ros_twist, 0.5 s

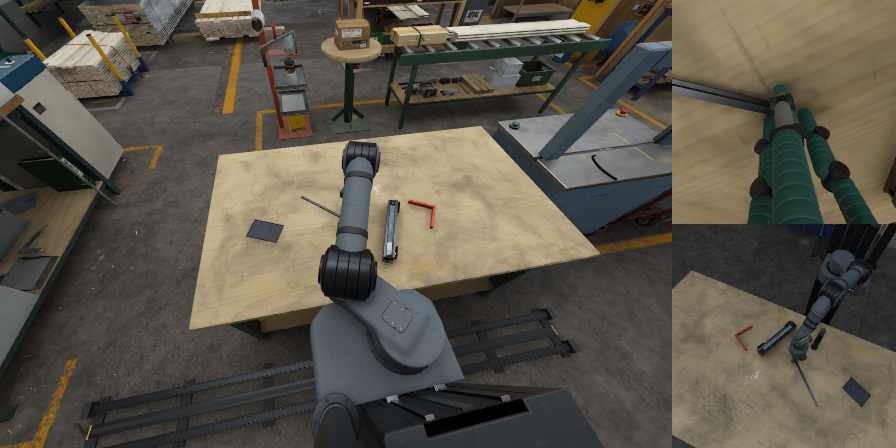R 588 -34 14, -1 1 -100, 29 -96 -1, 28. Base. Camera 10 156 881, 55 -10 -83, -18 -98 0

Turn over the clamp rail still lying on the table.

twist: {linear: {x: 0.000, y: 0.000, z: 0.001}, angular: {x: 0.00, y: 0.00, z: 0.00}}
gripper: {position: 0.015}
cmd_vel: {linear: {x: 0.000, y: 0.000}, angular: {z: 0.000}}
